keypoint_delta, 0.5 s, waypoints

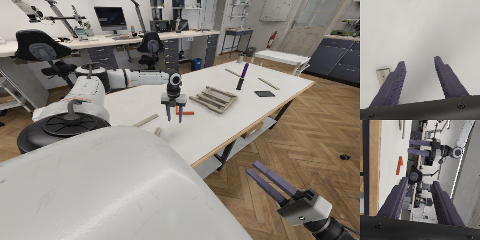R 264 416 202, -57 1 82, -1 -100 0, 46. L -31 479 539, 1 100 0, 98 0 -19, 56. Base. Head 55 42. Camera 1316, 0 67 74, 100 0 0

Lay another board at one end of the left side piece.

R500501501501499499501499499 L501501501499499500499499500 B397500502
